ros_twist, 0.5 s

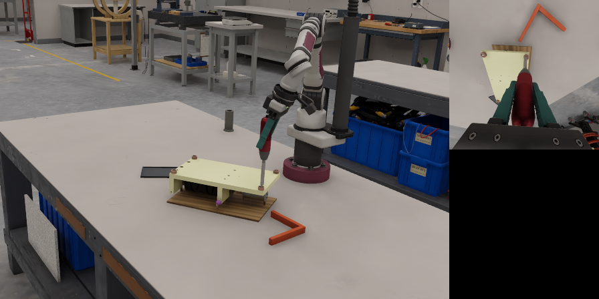R 374 187 239, 17 -30 -94, 87 50 0, 33. Camera 1306 1280 699, -56 -77 -32, -81 58 4

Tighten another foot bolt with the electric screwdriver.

twist: {linear: {x: 0.004, y: 0.003, z: -0.002}, angular: {x: 0.00, y: 0.00, z: 0.00}}
gripper: {position: 0.000}
